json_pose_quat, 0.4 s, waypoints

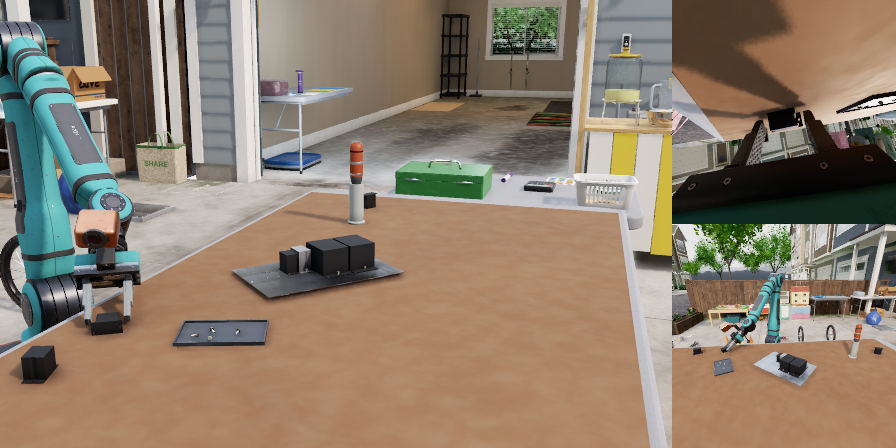R 435 -358 21, 39 -71 -59, 88 48 0, 53. Camera 1116 -1372 475, -25 94 -25, 97 26 0
{"arm": {"position": [0.435, -0.358, 0.021], "rotation": [0.390, 0.456, 0.766, -0.230], "gripper": 0.053}}

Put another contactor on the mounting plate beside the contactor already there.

{"arm": {"position": [0.435, -0.359, 0.020], "gripper": 0.013}}
